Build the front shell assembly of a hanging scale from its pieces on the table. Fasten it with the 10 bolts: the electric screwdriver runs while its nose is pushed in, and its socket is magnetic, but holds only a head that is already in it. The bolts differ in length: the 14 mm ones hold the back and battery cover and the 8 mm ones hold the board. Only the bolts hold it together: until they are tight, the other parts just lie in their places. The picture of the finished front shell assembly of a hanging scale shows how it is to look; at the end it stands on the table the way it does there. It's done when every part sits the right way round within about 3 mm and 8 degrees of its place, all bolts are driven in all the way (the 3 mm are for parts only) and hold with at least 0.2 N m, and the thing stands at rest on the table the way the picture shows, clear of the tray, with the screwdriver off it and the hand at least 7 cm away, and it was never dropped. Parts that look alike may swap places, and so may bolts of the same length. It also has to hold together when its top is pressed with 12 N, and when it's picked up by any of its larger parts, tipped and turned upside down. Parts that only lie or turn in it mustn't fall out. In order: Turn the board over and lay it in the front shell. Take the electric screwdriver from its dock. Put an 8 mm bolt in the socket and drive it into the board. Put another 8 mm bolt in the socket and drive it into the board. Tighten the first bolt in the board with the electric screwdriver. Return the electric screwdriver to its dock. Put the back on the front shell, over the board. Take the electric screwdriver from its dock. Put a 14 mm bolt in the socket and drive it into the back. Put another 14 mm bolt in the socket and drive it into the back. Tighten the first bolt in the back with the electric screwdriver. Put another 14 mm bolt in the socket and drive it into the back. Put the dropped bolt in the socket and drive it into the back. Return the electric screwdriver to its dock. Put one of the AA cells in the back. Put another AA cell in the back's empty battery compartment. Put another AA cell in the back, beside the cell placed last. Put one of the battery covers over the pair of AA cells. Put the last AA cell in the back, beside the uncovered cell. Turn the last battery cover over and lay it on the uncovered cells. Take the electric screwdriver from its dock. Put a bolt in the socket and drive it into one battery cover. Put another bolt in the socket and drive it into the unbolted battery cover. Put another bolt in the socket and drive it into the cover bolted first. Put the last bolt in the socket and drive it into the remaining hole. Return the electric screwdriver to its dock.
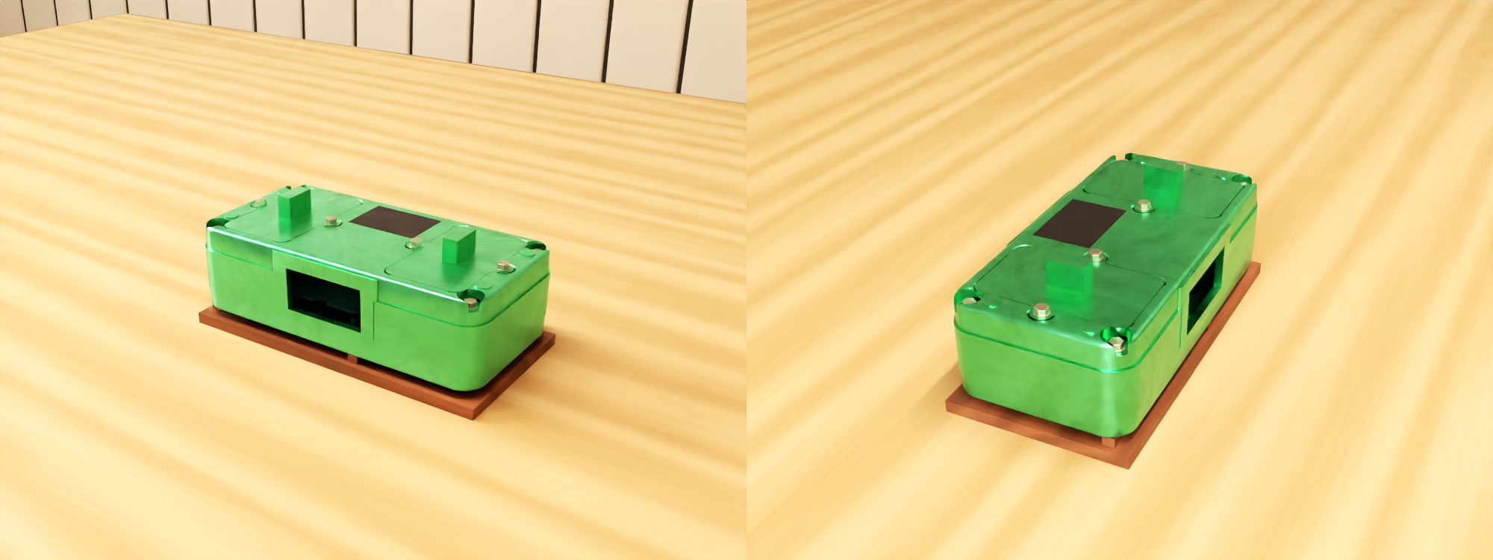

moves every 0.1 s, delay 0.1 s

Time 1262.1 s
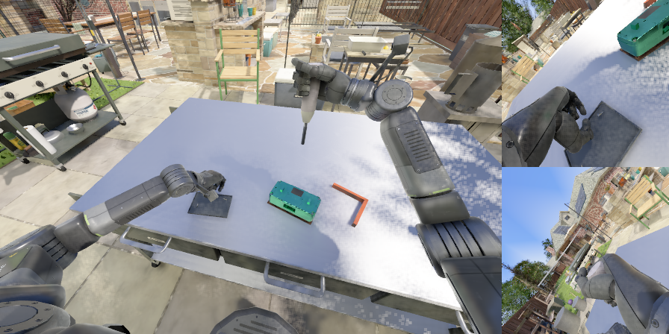C545 R522538364401491486486497599000t537565602i519534574m506533574r491528570l479527569e591586282 L467642357505600506449508414001t518465606i518441608m506457574r490459566l479461560e389597285 E514541

L505503499
hold
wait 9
Rt497509495 L501499498
L504503497500501500500
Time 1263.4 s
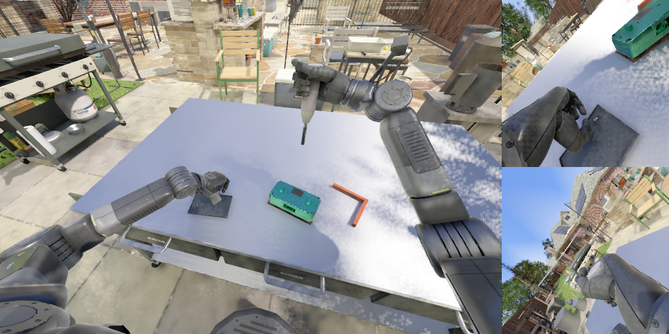C545 R522538364401491486486497599000t537565602i519534574m506533574r491528570l479527569e591586282 L470644357505600508446509417001t518465606i518441608m506457574r490459566l479461560e391599286 E514541

Rm498509480 L507507496
L509510495
L509511495
L506510496
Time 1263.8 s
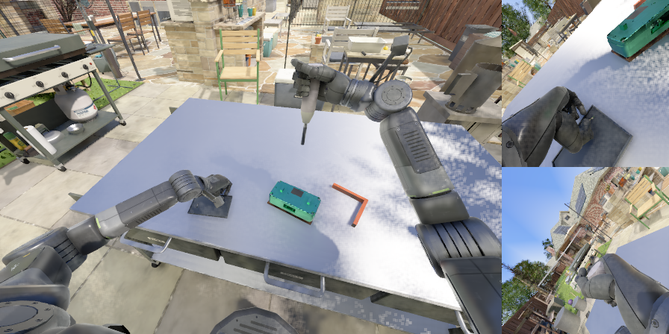C545 R522538364401491486486497599000t537565602i519534574m505533574r491528570l479527569e591586282 L472646356506600507445509417001t518465606i518441608m506457574r490459566l479461560e392600285 E514541

L503507498
Rr499514478 L500503499
Rt496509494
Rm499509479
Li500499501
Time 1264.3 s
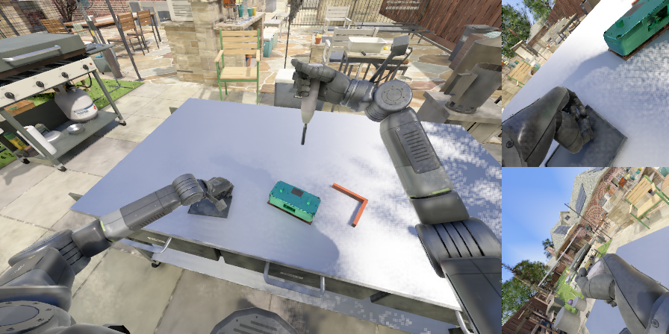C545 R522538364401491486486497599000t537565602i519534574m505533574r492528570l479527569e591586282 L474650356506600508445510417001t518465606i518441607m506457574r490459566l479461560e394602285 E514541

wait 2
Lt500498500i500502501
Lt500496500i500504501
L500501498i500504501
Rm500509480 Li500504500
L500501498499500501500t500497500i501505500
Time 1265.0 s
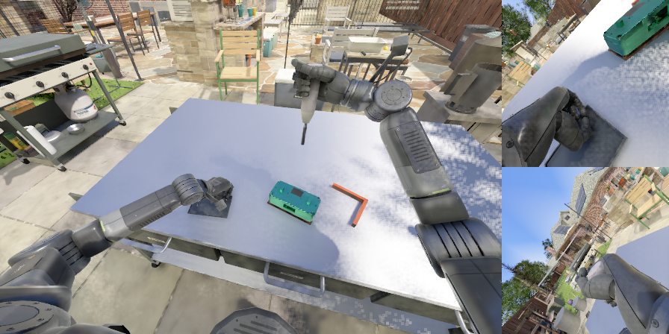C545 R522538364401491486486497599000t537565602i519534574m505533574r492528570l479527569e591586282 L474650356506600508445510417000t518461606i519445608m506457574r490459566l479461560e394602285 E514541

Rr498514478 L499501498498500501500
L500501498497500502500t500497500i500500501
L500501498497500502500t500499499i500501499r500500499l500500499
Rt497509495 L500502498496500503500t500499498i500502498m500500497r500500497l500500497
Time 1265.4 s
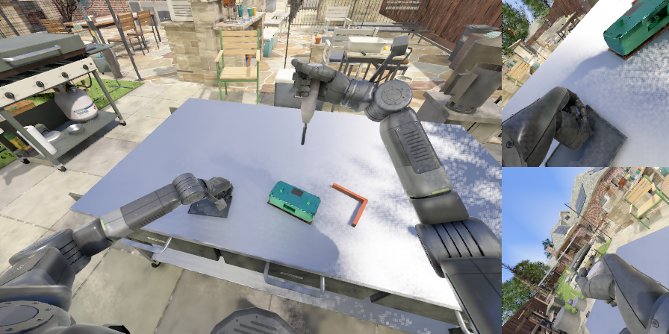C545 R522538364401491486486497599000t537565602i519534574m506533574r491528570l479527569e591586282 L474650355505600507445508417000t518460607i519447608m506457574r490459566l479461560e394602286 E514541

L500502498496500503500t500498498i500504498
Rm499509480 L499501498496500503500t500498499i500502499m500500498l500500499
Rt497509494 Lt500499500i500501500m500500502r500500501l500500501
L499502498t500500501i500499500r500500502l500500502
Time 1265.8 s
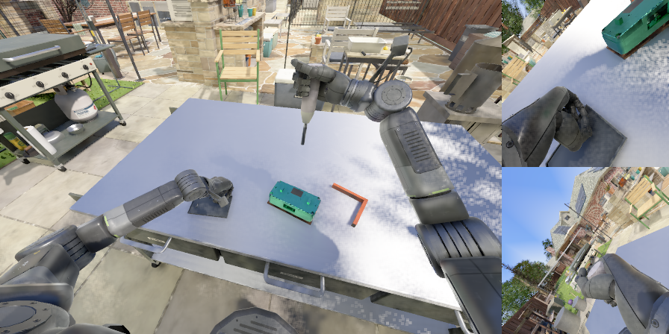C545 R522538364401491486486497599000t537565603i519534574m506533574r491528570l479527569e590586282 L474649355502600502445503417000t518460606i519447608m506457571r490459563l479461557e395602288 E514541

Lt500501500i500498500
Lt500502500i500497500
Lt500503500i500496501
hold
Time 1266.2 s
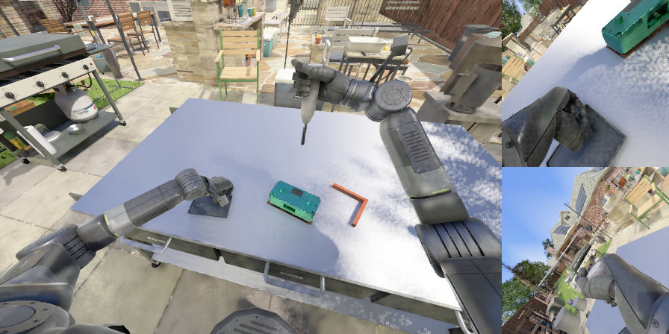C545 R522538364401491486486497599000t537565602i519534574m506533574r491528570l479527569e591586282 L474650355501600501445502417000t518461606i519446607m506457573r490459565l479461559e395602288 E514541

Li499495502
Lt500496500i499501502m500500501r500500501
Lt500495500i500503501
Lt500495500
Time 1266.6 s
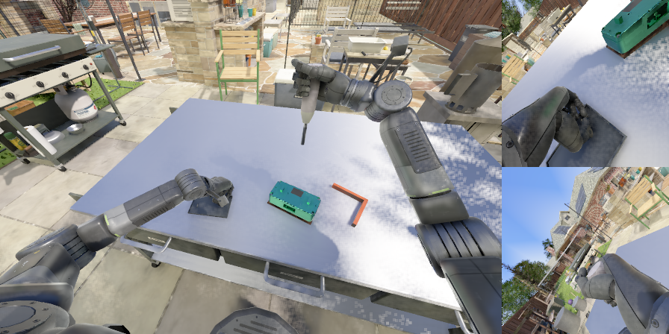C545 R522538364401491486486497599000t537565602i519534574m506533574r491528570l479527569e591586282 L474649355501600501445502417000t518461607i519445607m506457574r490459566l479461559e395602288 E514541

Lt500499500i500501500
Lt500498498i500502499m500500498r500500498l500500499
Lm500500497r500500497l500500497
Lm500500497
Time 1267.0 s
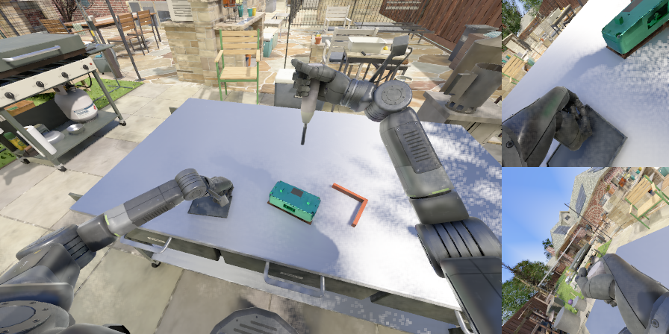C545 R522538364401491486486497599000t537565602i519534574m506533574r491528570l479527569e591586282 L474649355501600501445502417000t518459606i519446607m506457573r490459565l479461558e395602288 E514541

Lm500500497r500500497l500500498
Rm498509480 Lm500500497r500500497l500499498
L499500498m500500497
L499499499r499499498
